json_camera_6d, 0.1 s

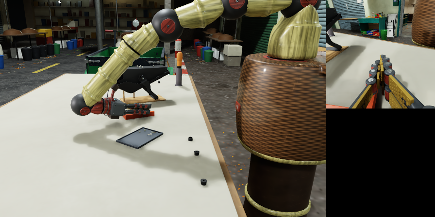R -72 0 1144, 81 5 59, 56 27 -78, 0. Base. Camera 400, 1 -95 -31
{"arm": {"position": [-0.072, 0.000, 1.144], "rotation": [0.201, -0.961, -0.191, 0.558, 0.272, -0.784], "gripper": 0.000}, "base": [0.000, 0.000, 0.000]}

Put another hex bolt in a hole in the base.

{"arm": {"position": [-0.076, -0.017, 1.136], "rotation": [0.267, -0.953, -0.145, 0.557, 0.275, -0.784], "gripper": 0.014}, "base": [0.000, 0.000, 0.000]}
